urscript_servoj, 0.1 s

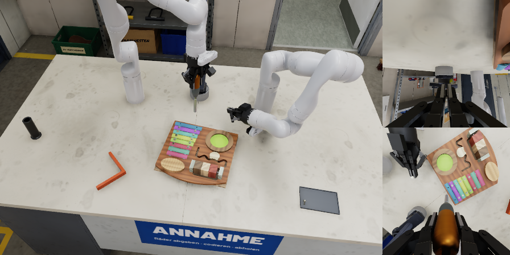R joints 15 20 -64 98 19 73 -33, 232 1 286, 1 1 -100, 76 -64 0, 34. L joints -22 57 -21 128 -27 54 -16, 186 167 89, -64 -64 -42, 70 -71 0, 4. Camera 1191 88 1103, -65 -7 -75, -11 99 0
servoj([0.2585, 0.3567, -1.1139, 1.7138, 0.3363, 1.2707, -0.5743]) # right
rq_move(153) # right
servoj([-0.3755, 0.9915, -0.3601, 2.2322, -0.4783, 0.9347, -0.2723]) # left
rq_move(244) # left

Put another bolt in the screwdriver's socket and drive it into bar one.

servoj([0.4589, 0.4247, -1.0580, 1.6061, 0.3843, 1.3195, -0.6979]) # right
rq_move(255) # right
servoj([-0.3769, 0.9930, -0.3599, 2.2322, -0.4784, 0.9350, -0.2711]) # left
rq_move(253) # left
